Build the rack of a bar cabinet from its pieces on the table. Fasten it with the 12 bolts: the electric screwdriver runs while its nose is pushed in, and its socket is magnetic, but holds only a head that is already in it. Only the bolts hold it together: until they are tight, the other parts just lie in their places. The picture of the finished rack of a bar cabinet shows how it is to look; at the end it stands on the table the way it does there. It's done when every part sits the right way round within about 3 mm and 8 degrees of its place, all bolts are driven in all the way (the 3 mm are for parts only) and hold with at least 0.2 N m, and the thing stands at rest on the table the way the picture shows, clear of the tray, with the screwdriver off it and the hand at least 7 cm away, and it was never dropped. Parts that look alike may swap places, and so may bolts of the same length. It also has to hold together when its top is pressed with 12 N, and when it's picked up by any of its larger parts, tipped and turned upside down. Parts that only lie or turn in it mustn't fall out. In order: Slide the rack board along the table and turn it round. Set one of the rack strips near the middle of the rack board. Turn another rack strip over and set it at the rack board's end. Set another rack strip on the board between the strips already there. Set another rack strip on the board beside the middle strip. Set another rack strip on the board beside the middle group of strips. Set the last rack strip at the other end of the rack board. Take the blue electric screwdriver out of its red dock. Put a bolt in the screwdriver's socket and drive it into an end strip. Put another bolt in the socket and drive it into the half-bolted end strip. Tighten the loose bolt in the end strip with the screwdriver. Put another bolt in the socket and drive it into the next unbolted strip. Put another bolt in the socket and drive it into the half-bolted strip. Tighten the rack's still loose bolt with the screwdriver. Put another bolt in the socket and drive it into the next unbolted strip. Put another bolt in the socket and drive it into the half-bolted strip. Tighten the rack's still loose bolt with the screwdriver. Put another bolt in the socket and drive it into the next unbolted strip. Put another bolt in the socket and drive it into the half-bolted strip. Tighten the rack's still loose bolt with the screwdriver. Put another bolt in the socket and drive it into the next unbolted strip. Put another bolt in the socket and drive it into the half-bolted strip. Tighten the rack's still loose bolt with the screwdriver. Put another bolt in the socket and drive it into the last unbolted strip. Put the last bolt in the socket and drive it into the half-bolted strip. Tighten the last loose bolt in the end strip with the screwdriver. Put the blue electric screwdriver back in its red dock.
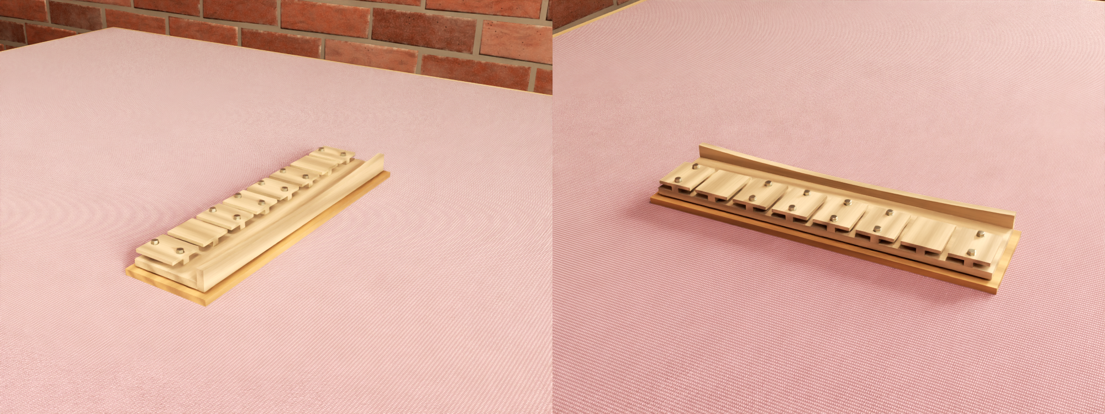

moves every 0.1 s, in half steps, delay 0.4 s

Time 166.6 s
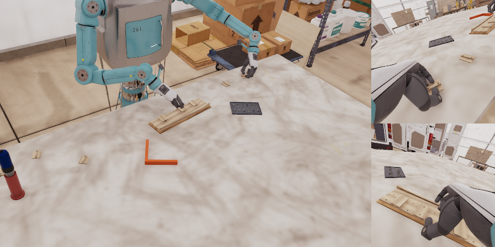C540 R508751587539589523565491425030t516516607i516578607m506543574e402727607 L602764678462591485463500593006t518468607i518438608m506456574e556697742

Lt500499500i500505500
Lt500502499i500501499
Lt500499498i500502498m500500498
Lt500497497i501503497m500500497
Lt500498498i500502498m500500497
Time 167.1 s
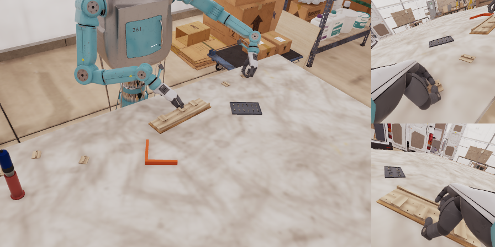C540 R508751587539589523565491425030t516516607i516578607m506543574e402727607 L602764678462591485463500593000t518464607i519445609m506456574e556697742

Lt501496499i501504499m500500497
Li501504498m500500497
Lt501495499m500500497
Lt500495498i500505498m500500497
Lm500500497
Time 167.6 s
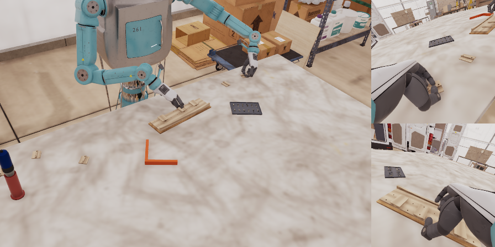C540 R508751587539589523565491425030t516516607i516578607m506543574e402727607 L602764678462591485463500593000t518464605i519446607m506456571e556697742

Li501505497m500500497
Lm500500497
Lm500500497
Lm500499498
Lm500499498
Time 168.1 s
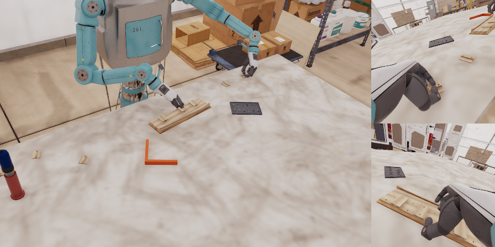C540 R508751587539589523565491425030t516516607i516578607m506543574e402727607 L602764678462591485463500593000t518464606i519447608m507456567e556697742

hold
hold
hold
hold
hold
Lt501495498
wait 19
R500498500503502499500 L500498500
R498496499508504498500 L498492499
R498492499516508495500 L498482499
R499488497524514495500 L497474496499500502500e505480512
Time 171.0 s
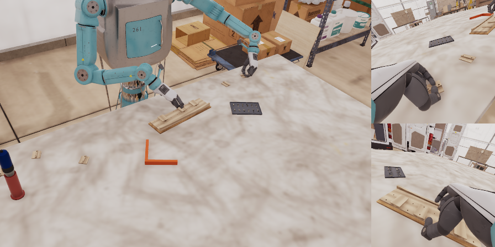C540 R508751587539589523565491425030t516516607i516578607m506543574e402727607 L602764678462591485463500593000t518464606i519447608m507455562e556697742

R499482497530516491500 L491468488495500504500
R498480495535520490500 L481464476493498508500
R497480494540522490500 L466466463489496512500
R497480496540520490500 L454468451484494516500
R497480496540520490500 L445472442480494519500
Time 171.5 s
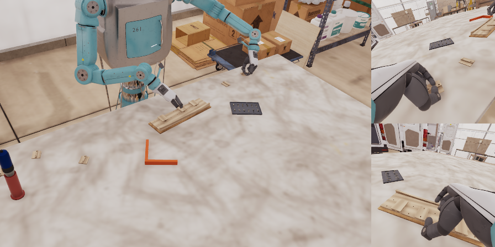C540 R508749587544584532559500419030t516516607i516578607m506543574e402727608 L601760678462591485463500593000t518464606i519447608m507455562e556695744

R496480495540520490500 L443470434479496521500
R496480495540520490500 L442472431478496522500
R497480496540520490500 L439474432480496523500e487524490
R497480496540520490500e501504510 L440476435480496523500
R495480497540520490500e490498497 L441476433478496522500
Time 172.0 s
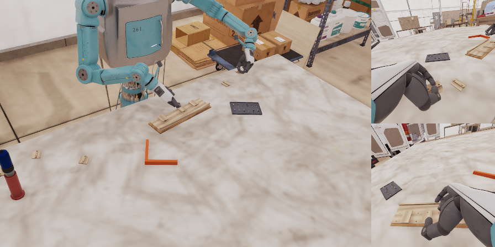C540 R508743587559564549544526414030t516516607i516578607m506543574e404728611 L590751665451582471459507591000t518464606i519447608m507455562e554695746

R493482496540520490500 L442476431478496522500
R492482493540518490500e494502506 L442474431480498523500
R491484495542518491500 L440474430480498523500
R488484493542518491500e493502508 L439476429480498523500
R487484490540518490500e483498497 L438478431478498522500
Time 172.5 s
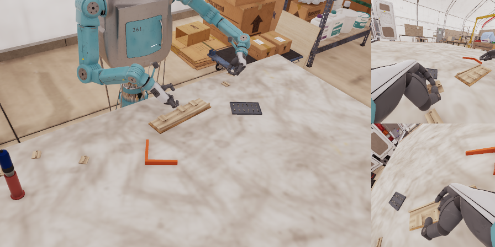C540 R507736586573538556532553422030t516516607i516578607m506543574e404729614 L574743646437564456453515587000t518464606i519447608m507455562e550703743

R486486488540516490500 L438476431478500522500
R488488489542516491500 L439478432479500525500
R489486491543516489500 L439478432479500525500
R488486493543516489500e494502515 L438478431480502523500
R486484492543514489500e481498501 L439476429480502523500
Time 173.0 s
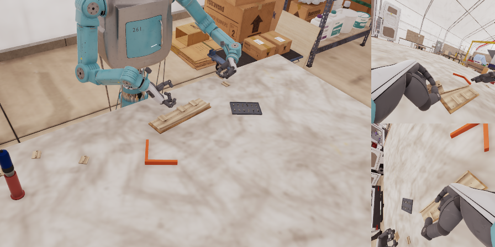C540 R505731584585510552526577442030t516516607i516578607m506543574e401729615 L557736627427540445449520583000t518464606i519447608m507455562e544713735

R487484490540514490500 L439474429480502523500
R489486491538512489500e491502509 L440476428480502523500
R495488497533510491500 L439476429481504522500
R501492503526508494500e498500508 L437476433482504520500
R510494510516506495500e497500501 L437480440487502516500
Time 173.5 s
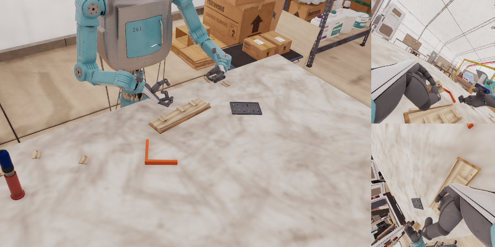C540 R501726581591484538528592471030t516516607i516578607m506543574e399730618 L540728608420512441445524580000t518464606i519447608m507455562e534724720

R519496515508502498500 L441486446490502513500
R521498516e505500498 L449494456
R522498514 L458498465498500503500
R515500510 L468500475e488500484
R511500509 L479500484
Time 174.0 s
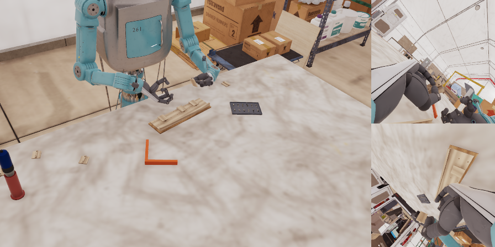C540 R502723581592471526532594491030t516516607i516578607m506543574e398730620 L524721590418489444443526578000t518464606i519447608m507455562e522730702

L489502491
hold
R500500500
hold
hold
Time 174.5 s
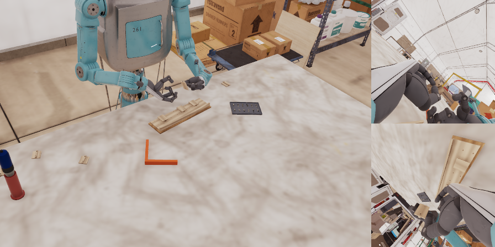C540 R506723584592471526532594492030t516516607i516578607m506543574e400730620 L515720583418486444443526578000t518464606i519447608m507455562e517730695

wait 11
R503500499
R508498498498500499500e497496489
R515496497499500497500e496494477
R524496495498498495500
R531496494497498494500
R533494498e520496481
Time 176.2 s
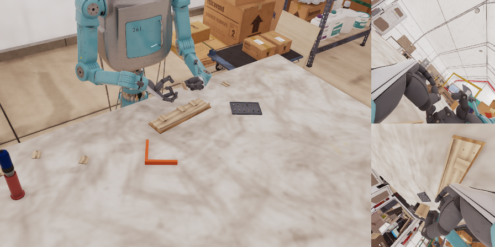C540 R507723584592471526532594492030t516516607i516578607m506543574e400730620 L515721583418486444443526578000t518464606i519447608m507455562e516730695

R529492502497500496500e511494476
R521494503
R516496504e504496489
R510498503
R503500502
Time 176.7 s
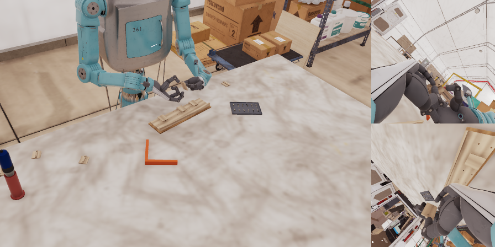C540 R514721583591467527536593490030t516516607i516578607m506543574e403729615 L515721583418486444443526578000t518464606i519447608m507455562e516730695

hold
hold
hold
R500500500
hold
hold
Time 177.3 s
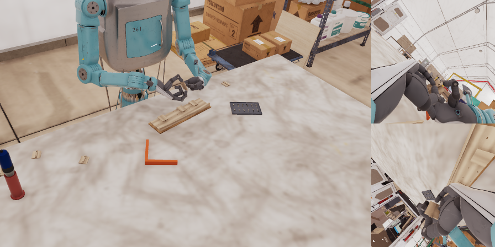C540 R517720584590467527537592490030t516516607i516578607m506543574e404729612 L515721583418486444443526578000t518464606i519447608m507455562e516730695

Rt501505499i501495500
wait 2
Rt500503500i500495500
Ri499500500
Rt500502500
Rt499499500i500498500
Rt500501500i501495499m500500498
Rt500502499i501494498m500500497
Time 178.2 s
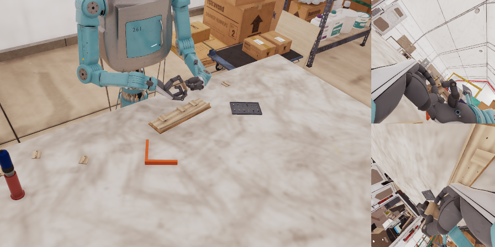C540 R517720584590467527537592490022t517521606i517573607m506543574e404729613 L515721583418486444443526578000t518464606i519447608m507455562e516730695

Rt500501500i500497499m500500497
Rt500503499i500495499m500500497 Li501505497
Rt501504499i501495499m500500497
Ri501494499m500500497
Rt500505499m500500497
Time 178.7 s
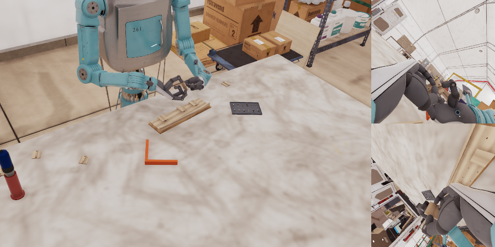C540 R517721584590467527537592490022t516521606i517572607m506543572e404729613 L515721583418486444443526578000t518464606i519447608m507455562e516730695

Rm500500497
Rm500500497 L500500500
Rm500500497
Rm500501498
Rm500501498
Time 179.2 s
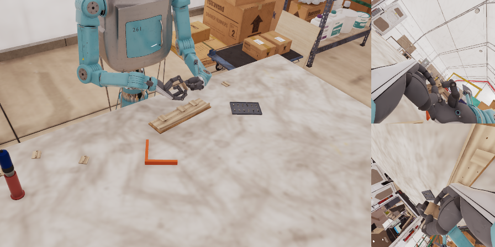C540 R517720584590467527537592490021t517522606i517572608m506544567e404729613 L515721583418486444443526578000t518464606i519447608m507455562e516730695

hold
Ri501494498m500501499
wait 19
Lt501495498
hold
hold
hold
Lt500496499i500504498
Lt500499499i500501499
Lt500501500i500499500
Lt500502500
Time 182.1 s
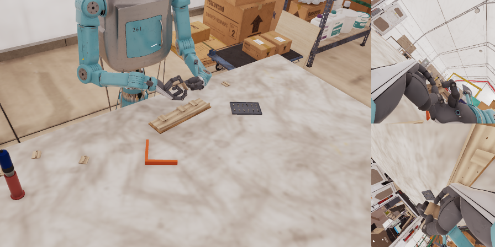C540 R517720584590467527537592490022t517522606i517572608m506545563e404729613 L515721583418486444443526578000t518464607i519447608m507455562e516730695

Lt500503500i500498500
Lt500503500i500497500
Lt500505500i499493500m500500502
Lt500503500i499493500m500501506
Lt500501500m500502507
Lm500501507
Lm500500506
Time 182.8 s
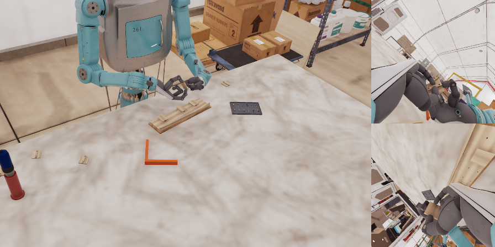C540 R517720584590467527537592490022t517522606i517572608m506545563e404729613 L515721583418486444443526578002t518467606i519445608m507455562e516730695

hold
hold
Lm500500501
hold
R497502498
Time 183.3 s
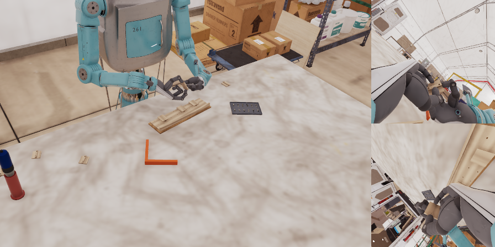C540 R517720584590467527537592490022t517522606i517572608m506545563e404729613 L515721583418486444443526578006t518469606i518438608m507457571e516730695

R492504493 L503498502
R485508485 L506498506
R481510480497498501500t501504499 L510496510
R485514485487494502500 L516494516499500497500
R494516494476490503500 L526492523499502493500t499503500i499497500
R507522508460486505500 L535494531501506482500t499508500i499492500e552492529
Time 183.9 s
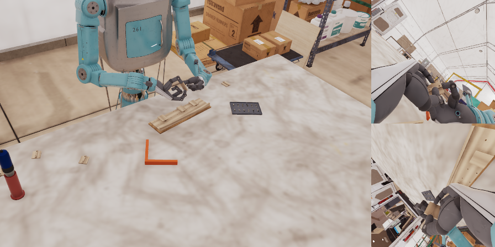C540 R516721583590467527537592490022t517522606i517572608m506545563e403728612 L515720583418486444443526578006t518469606i518438608m507457574e516730695

R521524521445482508500 L543494538502508471500t498513501i498487500
R531526531434478507500 L548498545504508459500t498510501i499488499
R535528536428476506500 L550500550508508448500t499508500
R538528539425474504500t499504499 L549500552512506441500
R540526538425474504500 L547502551517504441500
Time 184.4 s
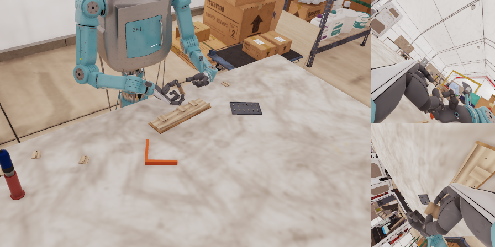C540 R514726582588477541536589472022t518521606i517572608m506545563e401727609 L521719589416494446447531579014t517474606i517433608m507457574e523730699

R539526540426474505500 L544504552521498441500t500501500e585436565
R539524542425474507500 L543506551523492442500
R537522541427472512500 L543506554527486444500
R535520540429474518500 L545508555528482449500
R535520540430476523500 L548508554529478459500
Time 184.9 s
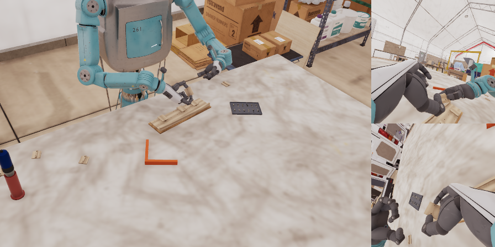C540 R524735593576517563544557431022t517521607i517572608m506545563e407726604 L534722603422541453470541586029t516484607i516423607m507457574e544721713

R534520542432478528500 L550512555533472470500
R530520537438482530500 L555512553537466484500
R525524532445486529500 L554514551537464495500
R519532524458492522500 L549518543532464504500
R512540516473494515500e529494509 L541524537528468507500
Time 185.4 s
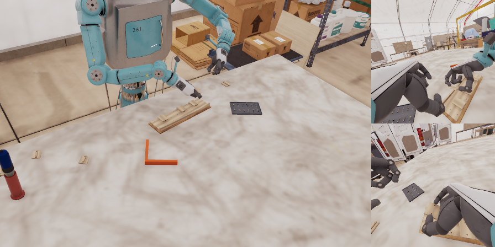C540 R532743604554567551559513420022t517521607i517572608m506545563e418724602 L548725618457581460473530591029t516484607i516423607m507457574e560700730

R507544508486498508500 L528530527521476507500
R503540502 L516528516513486505500
R502530501 L506524506505494503500
R499518502 L502518501
R499510502 L500510500
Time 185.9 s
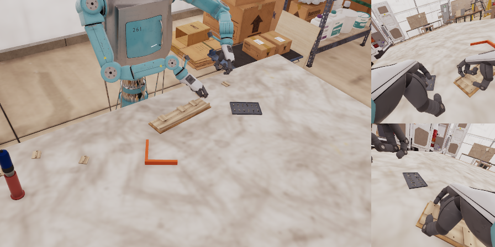C540 R537752609534591524566495425022t517521607i517572608m506545563e431721605 L561731630468591475446504584029t516484607i516423607m507457574e562694736

hold
hold
hold
hold
hold
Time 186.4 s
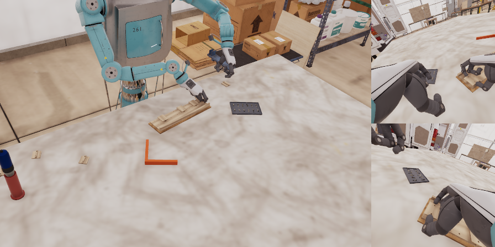C540 R537758610534591523566494425022t517521607i517572608m506545563e431722607 L562735632467591476442500582029t516484607i516423607m507457574e561695736

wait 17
Rt501504499
hold
hold
Rt500505499
hold
hold
hold
hold
hold
hold
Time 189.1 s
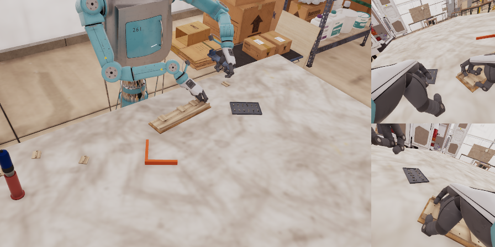C540 R537758610534591523566494425022t518521607i517572608m506545563e431722607 L562735632467591476442500582029t516484607i516423607m507457574e561695736

hold
hold
hold
hold
hold
hold
hold
Rt499505499
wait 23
Rt501505498
hold
hold
hold
hold
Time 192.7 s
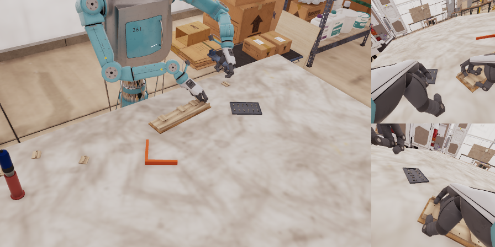C540 R537758610534591523566494425022t516521607i517572608m506545563e431722607 L562735632467591476442500582029t516484607i516423607m507457574e561695736

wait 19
Rt499505499
hold
R498500499499498497500
R498502499500498496500
R497506501501500494500
R499508502500500491500
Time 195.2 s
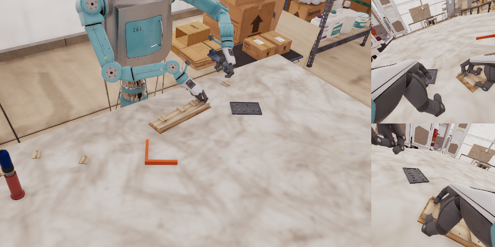C540 R537758610534591523566494425022t517521607i517572608m506545563e431722607 L562735632467591476442500582029t516484607i516423607m507457574e561695736

R499510502500500491500
R498510499501500494500
R498506499
hold
hold
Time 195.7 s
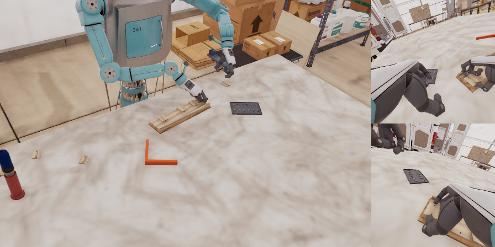C540 R537759610538589523566491425022t516521607i517572608m506545563e429723607 L562735632467591476442500582029t516484607i516423607m507457574e561695736

R502502501
Rt501505499
R500500500
hold
hold
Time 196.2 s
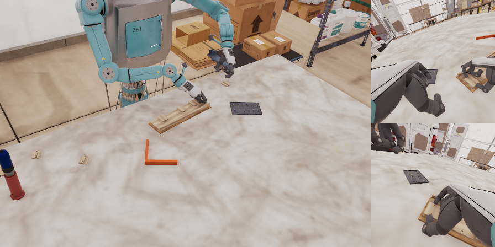C540 R537760610541588524566490425022t516521607i517572608m506545563e428724608 L562735632467591476442500582029t516484607i516423607m507457574e561695736

Rt500505498
hold
hold
hold
hold
hold
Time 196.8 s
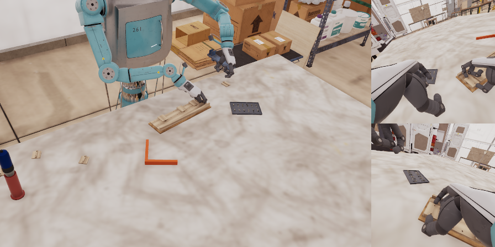C540 R537760610541588524566490425022t517521607i517572608m506545563e428724608 L562735632467591476442500582029t516484607i516423607m507457574e561695736

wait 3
Rt500503499i500497499
Rt500501500i500499500
Rt500499500i500501500
Rt500498500i500502500
Rt500497500i500503500
Rt500497500i500504500m500500501
Rt499496501i499505500m500499505
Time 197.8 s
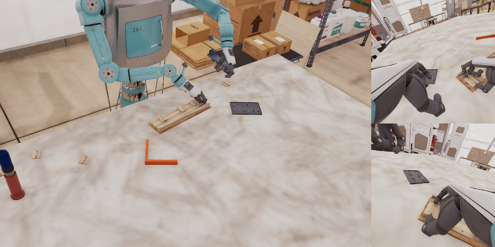C540 R537760610541588524566490425022t517521607i517572608m506545563e428724608 L562735632467591476442500582029t516484607i516423607m507457574e561695736

Rt499497500m500499506
Rm500500506
Rm500500506
Rm500499505
Rm500499504
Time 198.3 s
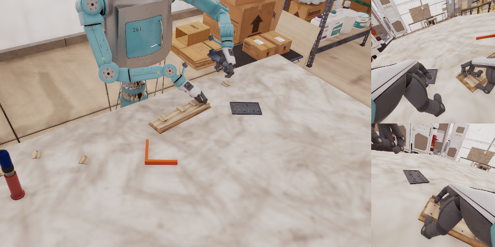C540 R537760610541588524566490425029t517517607i516577608m506544565e428724608 L562735632467591476442500582029t516484607i516423607m507457574e561695736

hold
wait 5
R500496500
R499492502
R496488500
R489484496
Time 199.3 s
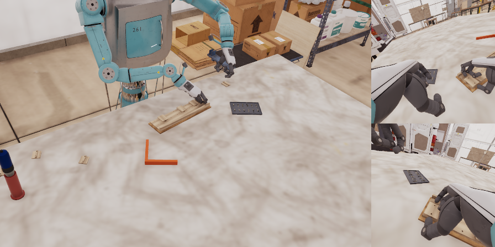C540 R537760610541588524566490425030t516516607i516578608m506543574e428724608 L562735632467591476442500582029t516484607i516423607m507457574e561695736

R482478492
R477474492
R475476491
R477480492
R482486492
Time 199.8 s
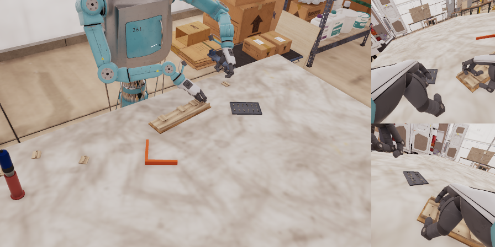C540 R535757609541588524566490425030t516516607i516578608m506543574e427724607 L562735632467591476442500582029t516484607i516423607m507457574e561695736

R489492496
hold
hold
hold
hold
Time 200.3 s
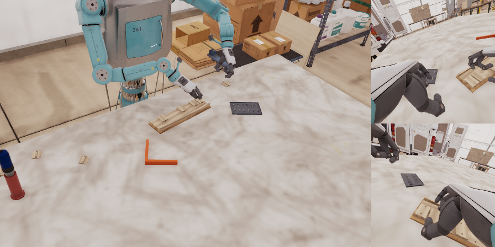C540 R530751607541588524566490425030t516516607i516578608m506543574e422724604 L562735632467591476442500582029t516484607i516423607m507457574e561695736

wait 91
Lt500498500i500502501
L503502502505506498500t501492500i501508501
L507506504514514496500t501488500i501512501
L512510507521526496500t501489500i501512500
L515514510528536495500i500506499
L517518514531550497500t501496499i501504499
L519522515530560499500t500497500i500502500
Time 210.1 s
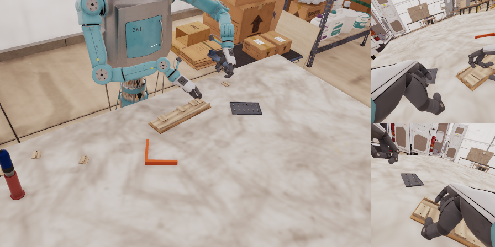C540 R529751607541588524566490425030t516516607i516578608m506543574e421724604 L563736632467592480445498583023t516480607i517427608m507457574e562695736

L520524518525566505500t500504499i501504499
L519524520517568510500t500497497i501509496m500500497
L521524521508570514500t501491495i502513494
L520524522497570517500t501491496i502509496m500500497
L520524522489568519500t500501502i499493503m500500502
